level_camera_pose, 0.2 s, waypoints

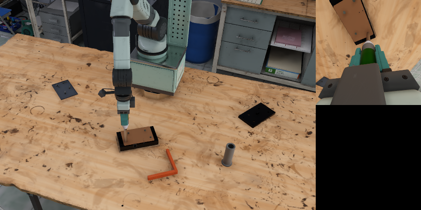R -117 980 1021, 0 100 0, 5 0 -100, 33. Camera 1161, 2 66 75, 100 -3 0
R471745505500600500505500400033

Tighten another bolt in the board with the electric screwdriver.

R471746505500600500505500400000
